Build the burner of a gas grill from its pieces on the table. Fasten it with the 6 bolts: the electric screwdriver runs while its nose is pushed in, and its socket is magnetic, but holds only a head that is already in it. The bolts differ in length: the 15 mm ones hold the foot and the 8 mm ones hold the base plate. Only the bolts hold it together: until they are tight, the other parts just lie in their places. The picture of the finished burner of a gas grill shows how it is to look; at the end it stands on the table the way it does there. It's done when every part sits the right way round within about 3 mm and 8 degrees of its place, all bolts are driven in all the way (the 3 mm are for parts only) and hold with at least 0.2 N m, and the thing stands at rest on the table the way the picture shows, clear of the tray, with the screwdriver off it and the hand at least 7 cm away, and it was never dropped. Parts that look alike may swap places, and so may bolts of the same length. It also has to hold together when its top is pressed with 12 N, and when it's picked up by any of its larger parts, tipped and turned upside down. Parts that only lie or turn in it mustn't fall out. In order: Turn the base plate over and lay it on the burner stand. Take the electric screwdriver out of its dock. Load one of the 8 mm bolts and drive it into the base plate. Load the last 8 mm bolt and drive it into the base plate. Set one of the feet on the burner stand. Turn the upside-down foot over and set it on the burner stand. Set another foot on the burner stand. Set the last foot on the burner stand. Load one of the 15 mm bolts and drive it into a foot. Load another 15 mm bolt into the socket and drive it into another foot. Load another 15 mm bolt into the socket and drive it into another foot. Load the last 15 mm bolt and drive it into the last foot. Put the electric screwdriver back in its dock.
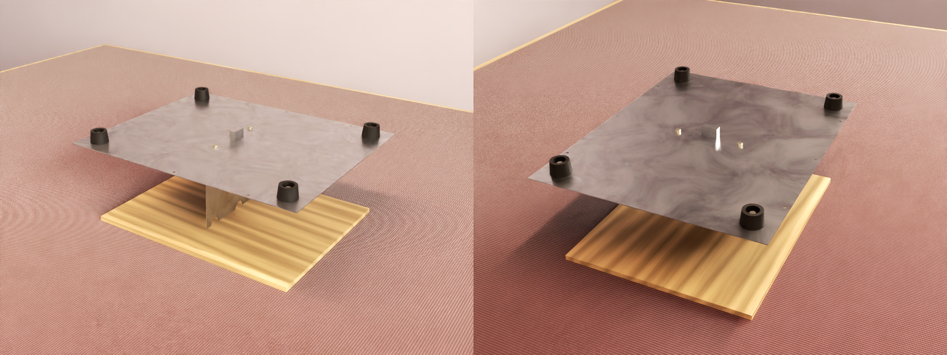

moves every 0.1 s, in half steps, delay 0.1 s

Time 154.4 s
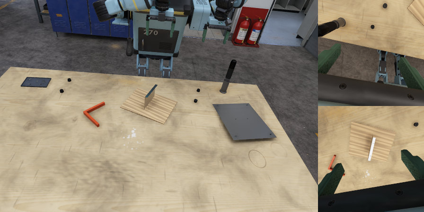C541 R515611514500600500600500502110e445589525 L593622535500600500400500498110e641559594

B504540500
B505540500
B505540500
B505540501
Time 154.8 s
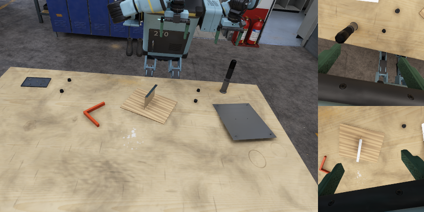C541 R535611512500600500600500502110e466589523 L612622534500600500400500498110e662559592

B505540500
B505540500
B504540500
B504539501
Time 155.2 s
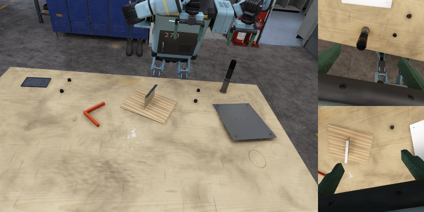C541 R552611510500600500600500502110e484589521 L630622532500600500400500498110e680560590

B505538500
B505537500
B504535500
B504534501
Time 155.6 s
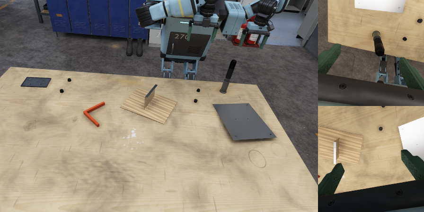C541 R567611508500600500600500502110e496589520 L644622530500600500400500498110e692560589

B504533500
B504531500
B503529500
B503528501
